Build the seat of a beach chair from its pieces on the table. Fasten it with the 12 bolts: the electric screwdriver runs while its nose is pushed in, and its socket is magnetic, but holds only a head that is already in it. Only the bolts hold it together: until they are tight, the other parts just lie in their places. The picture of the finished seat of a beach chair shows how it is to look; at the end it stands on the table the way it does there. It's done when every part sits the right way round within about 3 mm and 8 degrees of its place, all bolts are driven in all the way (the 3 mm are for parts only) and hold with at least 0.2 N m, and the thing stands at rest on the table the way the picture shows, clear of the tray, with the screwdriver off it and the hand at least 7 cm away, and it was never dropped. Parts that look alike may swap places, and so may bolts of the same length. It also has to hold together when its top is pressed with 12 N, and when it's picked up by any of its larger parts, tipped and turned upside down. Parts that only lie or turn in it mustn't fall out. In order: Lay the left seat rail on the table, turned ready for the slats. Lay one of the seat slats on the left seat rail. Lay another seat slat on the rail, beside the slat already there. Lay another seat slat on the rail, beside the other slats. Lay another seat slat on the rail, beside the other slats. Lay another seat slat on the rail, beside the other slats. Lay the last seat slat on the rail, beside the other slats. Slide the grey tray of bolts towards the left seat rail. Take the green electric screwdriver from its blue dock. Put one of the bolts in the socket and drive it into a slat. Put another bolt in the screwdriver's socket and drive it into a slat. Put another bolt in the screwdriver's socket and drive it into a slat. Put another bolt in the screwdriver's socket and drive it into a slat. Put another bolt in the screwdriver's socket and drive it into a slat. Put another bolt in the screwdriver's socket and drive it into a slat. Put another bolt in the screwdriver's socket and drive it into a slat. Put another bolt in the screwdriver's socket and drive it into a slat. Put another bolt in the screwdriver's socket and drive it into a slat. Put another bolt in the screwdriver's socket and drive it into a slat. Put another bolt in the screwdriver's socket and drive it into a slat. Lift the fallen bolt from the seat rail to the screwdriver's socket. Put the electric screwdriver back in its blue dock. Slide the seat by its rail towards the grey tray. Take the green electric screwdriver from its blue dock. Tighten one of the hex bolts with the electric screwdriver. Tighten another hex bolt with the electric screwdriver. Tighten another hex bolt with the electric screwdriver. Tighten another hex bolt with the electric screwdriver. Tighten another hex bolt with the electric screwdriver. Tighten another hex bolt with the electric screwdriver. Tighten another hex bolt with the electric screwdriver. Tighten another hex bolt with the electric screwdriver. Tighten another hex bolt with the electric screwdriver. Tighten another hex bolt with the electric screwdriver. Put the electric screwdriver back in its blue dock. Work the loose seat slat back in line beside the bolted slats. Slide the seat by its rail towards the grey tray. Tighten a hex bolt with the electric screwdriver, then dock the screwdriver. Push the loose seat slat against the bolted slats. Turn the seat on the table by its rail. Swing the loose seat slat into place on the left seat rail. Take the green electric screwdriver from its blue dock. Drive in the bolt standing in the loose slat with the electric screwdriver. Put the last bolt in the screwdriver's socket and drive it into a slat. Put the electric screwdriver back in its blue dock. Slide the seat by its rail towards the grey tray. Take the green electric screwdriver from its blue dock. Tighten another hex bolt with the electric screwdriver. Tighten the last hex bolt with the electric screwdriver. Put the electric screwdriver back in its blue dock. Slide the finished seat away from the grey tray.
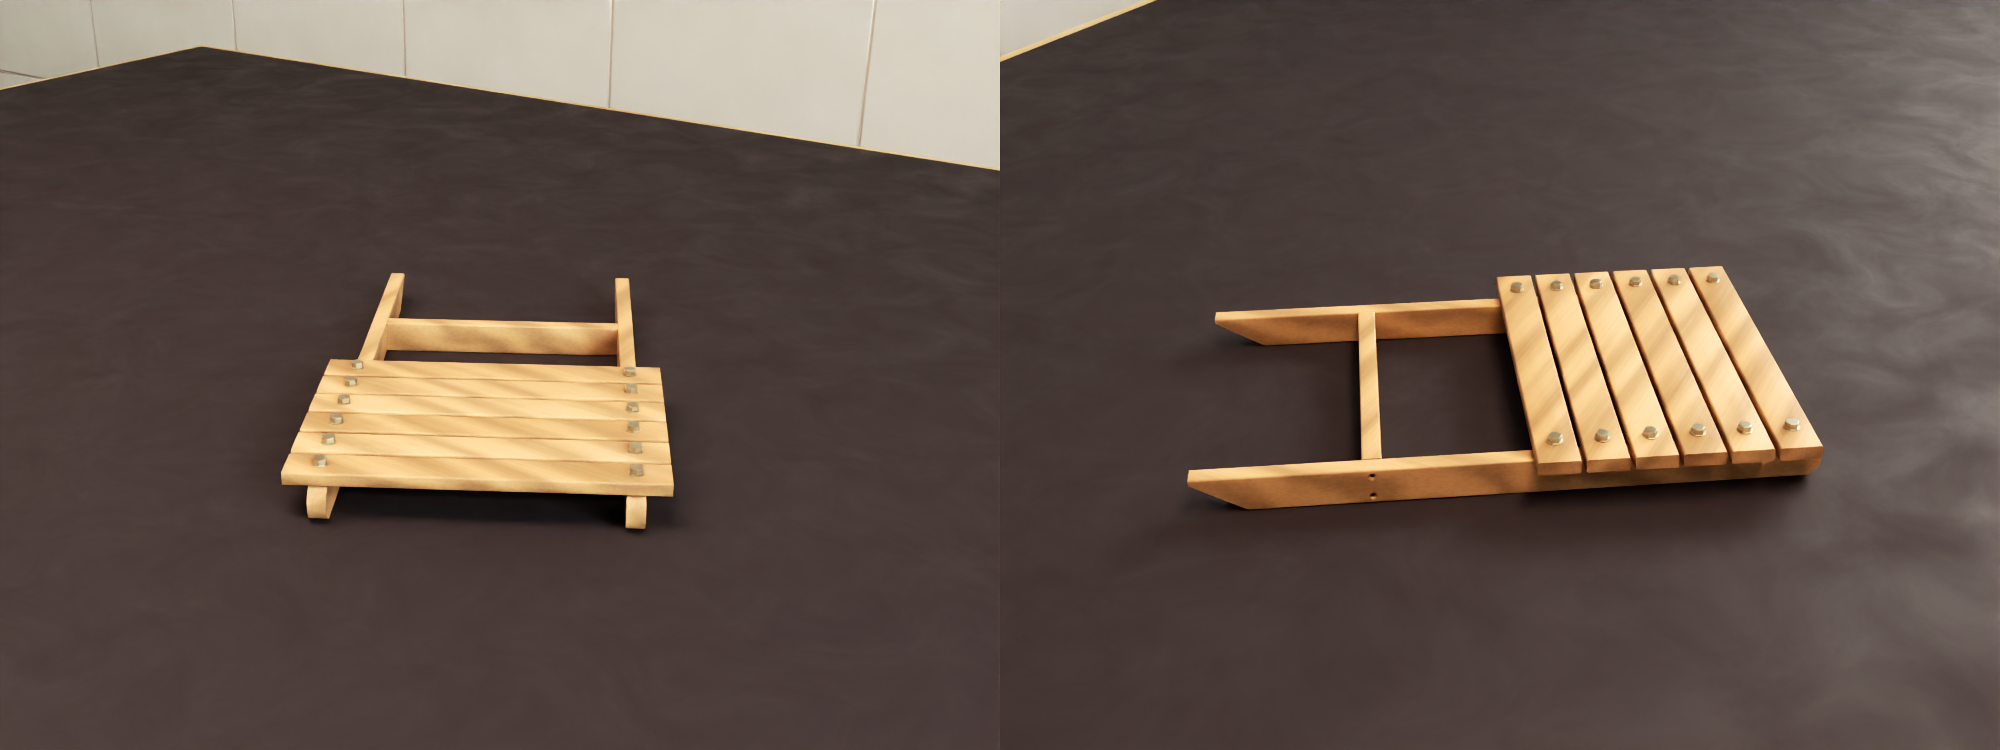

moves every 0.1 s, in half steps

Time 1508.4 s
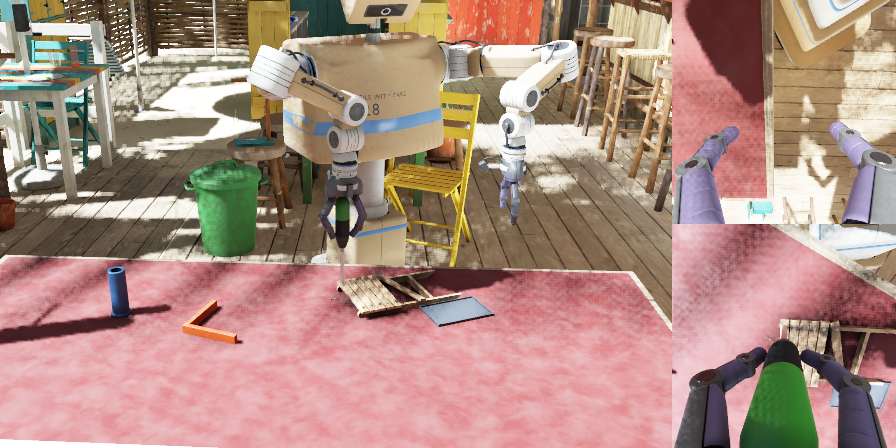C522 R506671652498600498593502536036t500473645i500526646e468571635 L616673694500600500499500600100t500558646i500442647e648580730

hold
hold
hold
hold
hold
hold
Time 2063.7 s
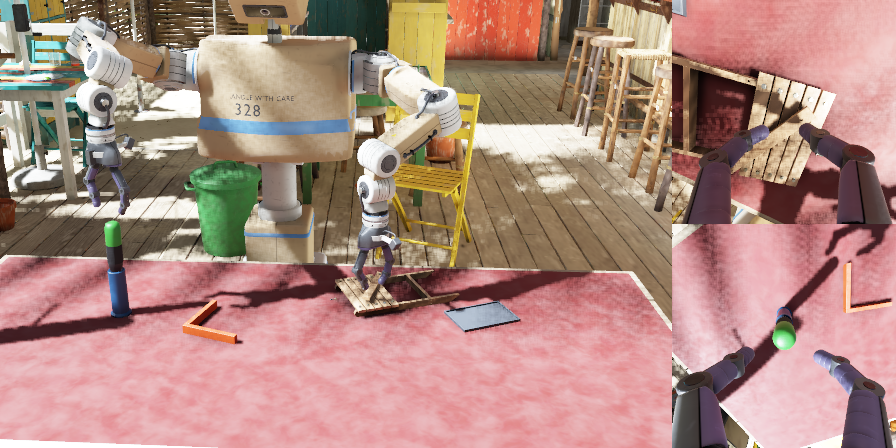C522 R376643623500600500584500446064t500459646i500540646e361561674 L524694633500600500416500445032t500525646i500476647e562598661

L494496506500572500500
L494498506500572500500
L495498507498572501500
L495498507500566500500e490484494
L495498507500556500500
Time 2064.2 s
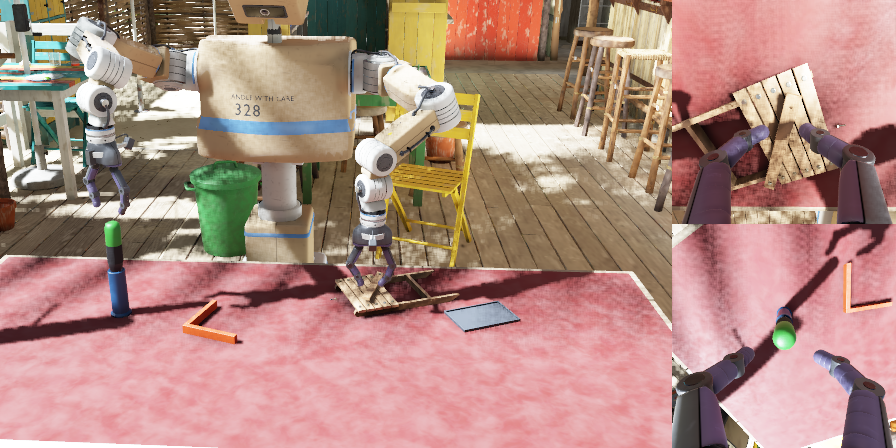C522 R376643623500600500584500446064t500459646i500540646e361561674 L523694634500600500400500506032t500525646i500476647e560594660

L495496507500544500500
L497496506500526500500
L498498504500512500500
hold
hold
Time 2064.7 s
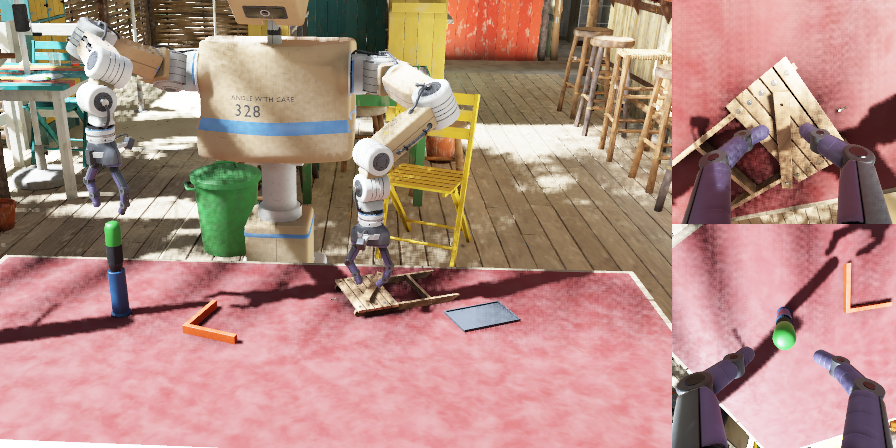C522 R376643623500600500584500446064t500459646i500540646e361561674 L522694634500600500404500528032t500525646i500476647e559593659

hold
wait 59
L501502502t500499500i500502500
L502516503t500494499i500508498
L504526502500498500500t500490497i500515496
L503530501t500485495i500522492
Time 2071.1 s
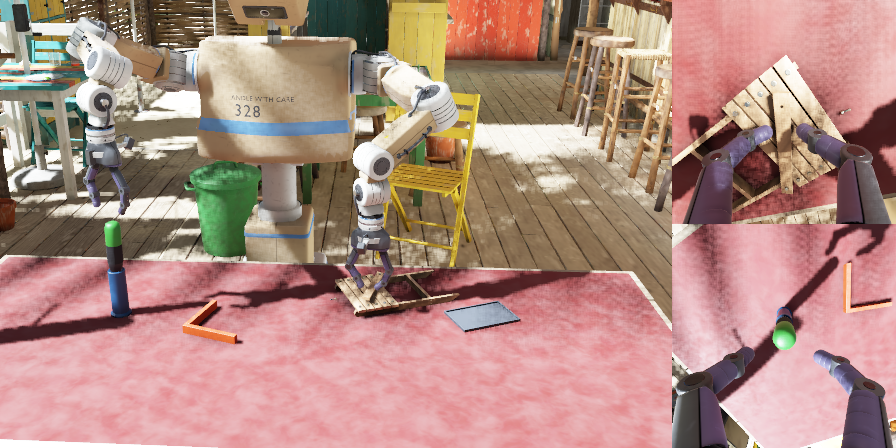C522 R376643623500600500584500446064t500459646i500540646e361561674 L522698634500600500404500527020t500519645i500483645e558595659

L503524501t500502501i500496502
hold
Lt500504502i500495503
L501506502t500496499i500504500
Lt500494498i500509497
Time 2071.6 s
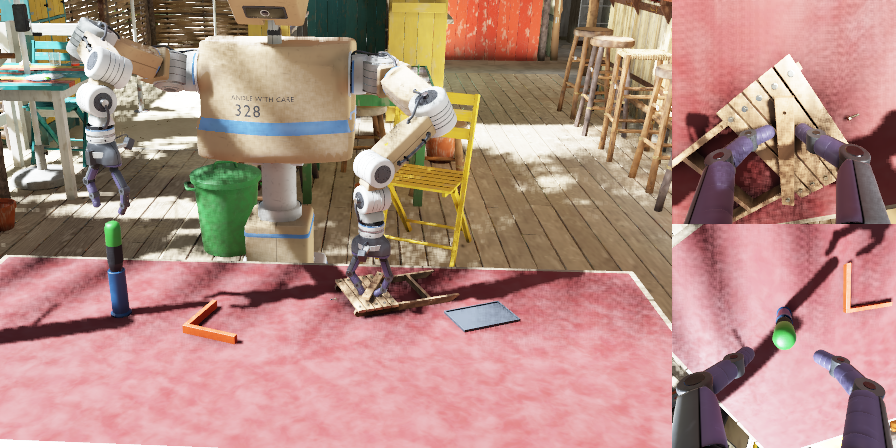C522 R376643622500600500584500446064t500459646i500540646e361561674 L523701634500600500404500527019t500519645i500484646e558598659

Lt500494498i500509497
Lt500494498i500509497
Lt500493498i500510497
Lt500492498i500511497
Lt500491497i500512495
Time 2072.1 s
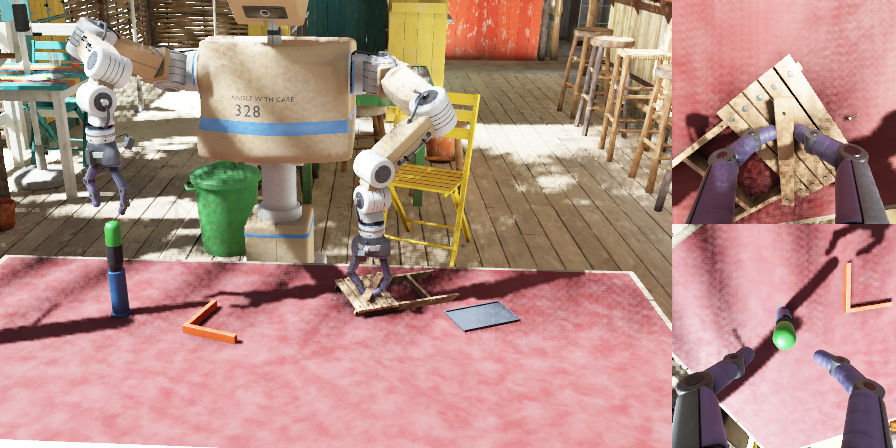C522 R376643623500600500584500446064t500459646i500540646e361561674 L523701634500600500404500527014t500517645i500486645e558598659

Lt500490496i500514494
Lt500489496i500516493
Lt500488496i500517493
Lt500487495i500518492
Li500519492
Lt500486494i500521490
Lt500485494i500522490
Lt500484493i500523489
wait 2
L501496502500498500500
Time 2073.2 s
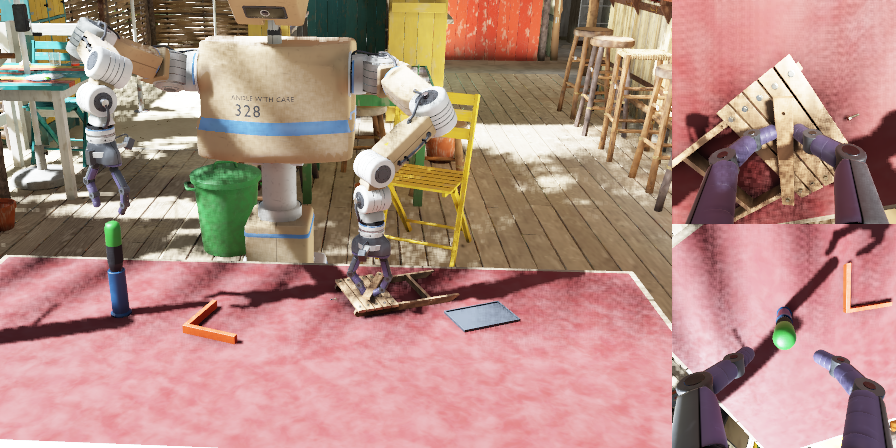C522 R376643623500600500584500446064t500459646i500540646e361561674 L523701634500600500404500527013t500516645i500487645e558598659

L504496502500496500500
L510494501500492500500
L513494499500488500500
L518494499500482500500
L521496500498478501500
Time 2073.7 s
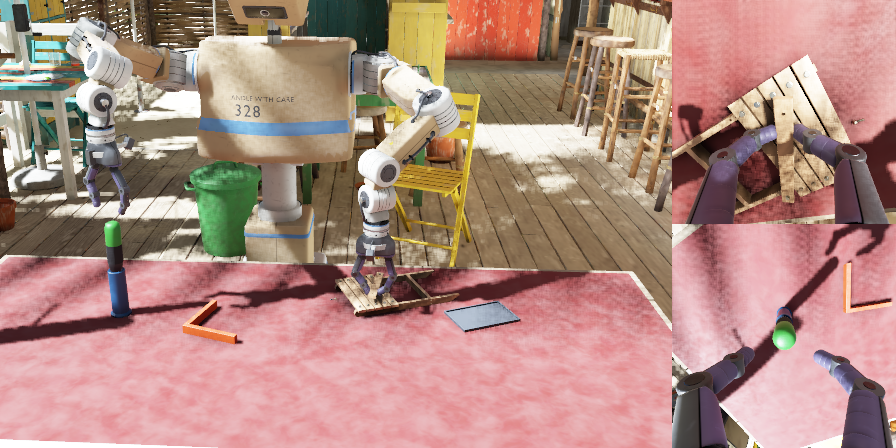C522 R376643623500600500584500446064t500459646i500540646e361561674 L526700633500600500401500516013t500516645i500487645e560597660

L523498500498474501500
L526500501500472500500
L529500502500472500500
L530500504500472500500
L528498505500472500500
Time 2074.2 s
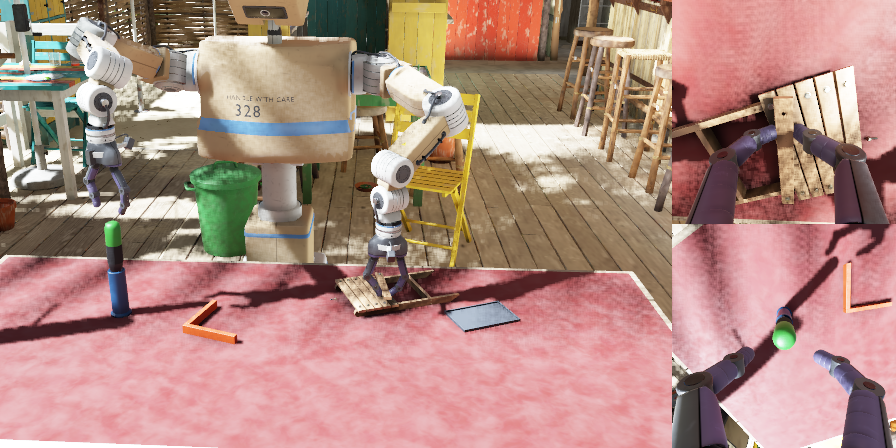C522 R376643623500600500584500446064t500459646i500540646e361561674 L533701633500600500400500491013t500516645i500487645e565598662

L529498506500472500500
L527498507500472500500
L526498508499472498500
L525498511499472498500
L523498512500474500500
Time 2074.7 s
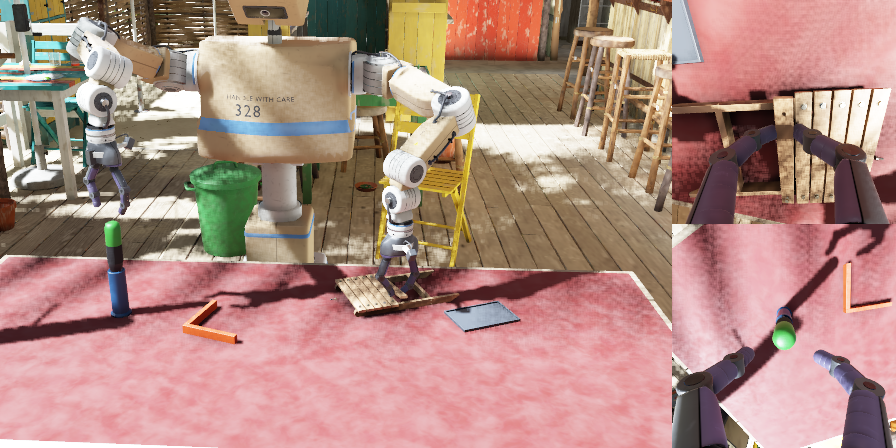C522 R376643623500600500584500446064t500459646i500540646e361561674 L540701635500600499406500466013t500516645i500487645e571599666

L521500513500478500500
L519502512500480500500
L515504510500484500500
L508506507500490500500
L505506504500494500500
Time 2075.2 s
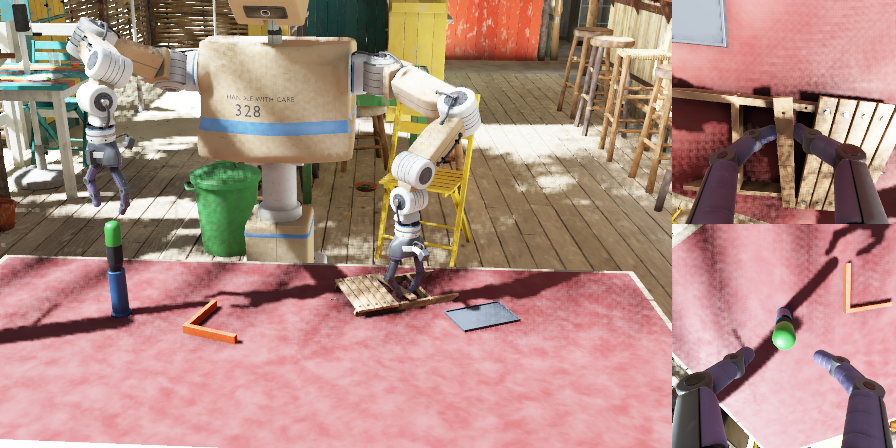C522 R376643623500600500584500446064t500459646i500540646e361561674 L544703637500600500412500453013t500516645i500487645e574600668

L501506502
L499504503
L499502503
hold
Li500522490
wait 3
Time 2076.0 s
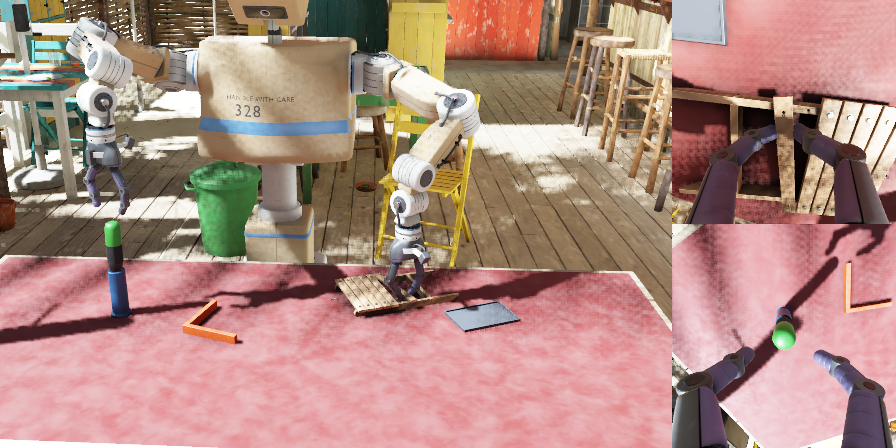C522 R376643623500600500584500446064t500459646i500540646e361561674 L544704637500600500412500452013t500516645i500487645e574601668

hold
hold
hold
hold
hold
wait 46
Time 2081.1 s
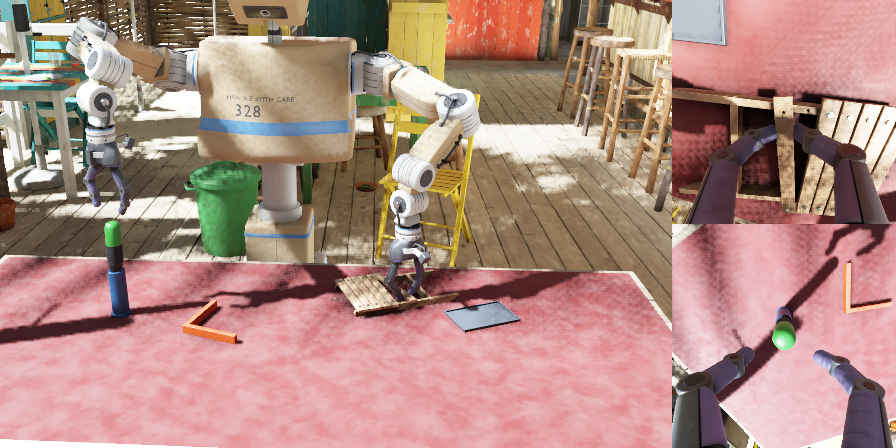C522 R376643623500600500584500446064t500459646i500540646e361561674 L544704637500600500412500452013t500516645i500487645e574601668

hold
hold
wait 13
Lt500490496i500515494
Lt500498499i500504499
Lt500502500i500499500
